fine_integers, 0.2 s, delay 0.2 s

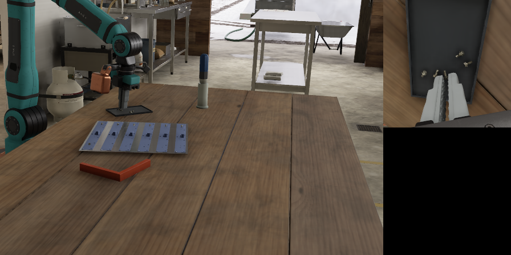R 492 -256 32, -8 8 -99, 71 -69 -11, 6. Base. Camera 667 -2103 502, 4 96 -29, 100 -3 3
49155,-25616,3219,-27962,-11837,672,587,0,0,0

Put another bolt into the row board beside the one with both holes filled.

49003,-30390,6131,-27966,-13089,2066,0,2,24,1
